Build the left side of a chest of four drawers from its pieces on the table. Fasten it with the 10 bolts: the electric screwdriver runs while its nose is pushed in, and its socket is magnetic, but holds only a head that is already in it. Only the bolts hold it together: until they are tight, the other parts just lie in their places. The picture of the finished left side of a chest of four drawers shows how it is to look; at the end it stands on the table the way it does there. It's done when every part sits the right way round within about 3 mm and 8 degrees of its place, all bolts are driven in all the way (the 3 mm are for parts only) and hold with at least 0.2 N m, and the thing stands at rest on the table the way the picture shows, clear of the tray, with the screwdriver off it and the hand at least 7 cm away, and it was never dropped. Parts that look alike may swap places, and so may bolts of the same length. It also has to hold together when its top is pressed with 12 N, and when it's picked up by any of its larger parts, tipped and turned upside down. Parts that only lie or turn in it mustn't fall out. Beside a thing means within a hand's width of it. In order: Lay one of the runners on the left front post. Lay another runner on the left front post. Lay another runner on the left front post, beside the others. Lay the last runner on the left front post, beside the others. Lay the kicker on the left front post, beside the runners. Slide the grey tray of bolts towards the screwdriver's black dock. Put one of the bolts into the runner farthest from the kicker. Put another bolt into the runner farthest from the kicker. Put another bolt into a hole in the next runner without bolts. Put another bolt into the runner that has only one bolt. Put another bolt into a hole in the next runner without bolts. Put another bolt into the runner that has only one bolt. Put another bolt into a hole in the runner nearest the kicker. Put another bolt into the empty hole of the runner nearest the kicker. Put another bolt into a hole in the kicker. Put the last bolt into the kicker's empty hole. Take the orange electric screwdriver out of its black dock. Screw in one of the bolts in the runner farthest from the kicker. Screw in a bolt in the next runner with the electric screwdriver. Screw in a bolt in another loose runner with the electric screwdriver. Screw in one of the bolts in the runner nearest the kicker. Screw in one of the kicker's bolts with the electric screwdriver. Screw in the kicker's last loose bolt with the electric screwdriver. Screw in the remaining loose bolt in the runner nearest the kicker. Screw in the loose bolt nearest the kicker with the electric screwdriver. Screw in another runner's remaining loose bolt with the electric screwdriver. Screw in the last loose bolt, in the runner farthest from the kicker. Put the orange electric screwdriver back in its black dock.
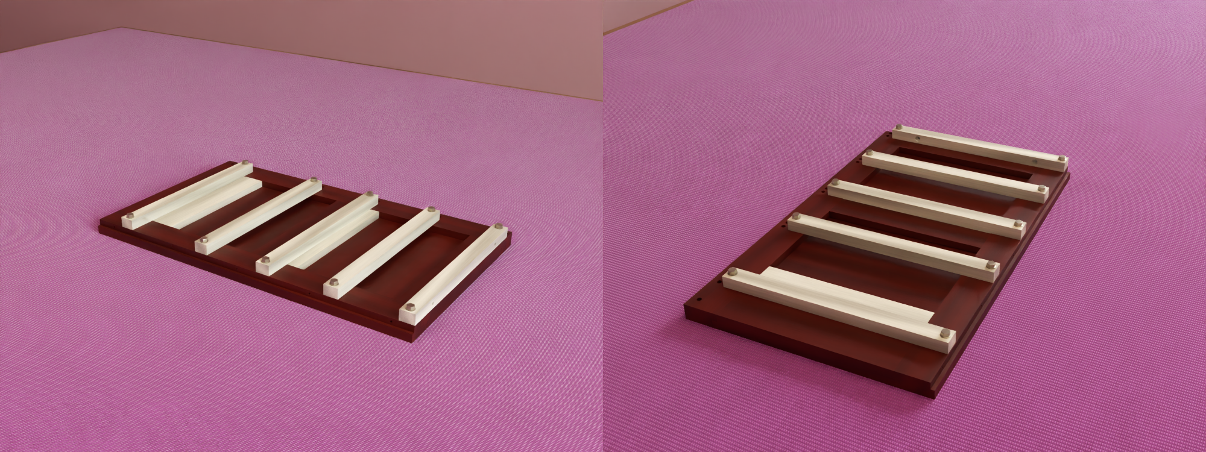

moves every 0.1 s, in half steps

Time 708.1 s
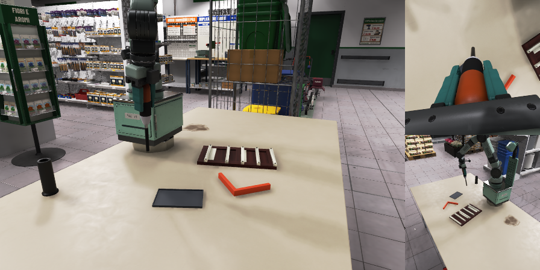C518 R452544446492598517556490582036e449435499

R394478483493510498500
R393480486493510498500
R389482489491510499500
R390484491492510501500
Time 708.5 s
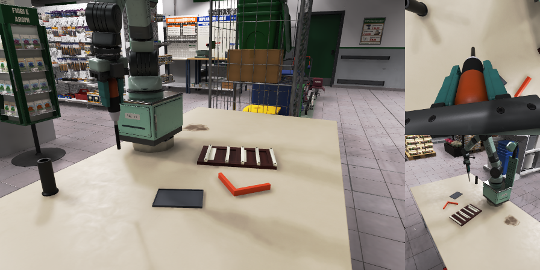C518 R429540443495599512561494579036e441433501

R391482493494510500500
R390482491493510498500
R389484489491510499500
R389486489492508501500
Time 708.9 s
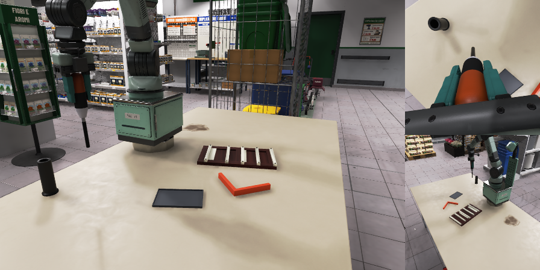C518 R406537441497600507567497574036e434433501

R389486489494506500500
R390488491496506499500
R393498492496506501500
R397510493498504501500
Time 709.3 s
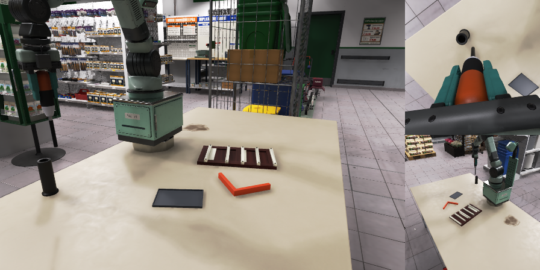C518 R383536439497600504570499571036e426436497

R425526495498502501500
R459534496
R486524496
R496508499
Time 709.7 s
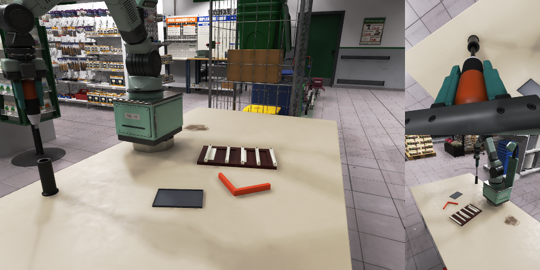C518 R375542439497600503570500571036e420440491

hold
hold
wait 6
R500500500
R502518499
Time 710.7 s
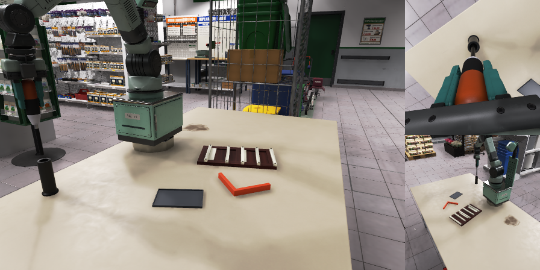C518 R375542439497600503570500571036e420440491

R504540501
R502564499
R499580498
R501586497
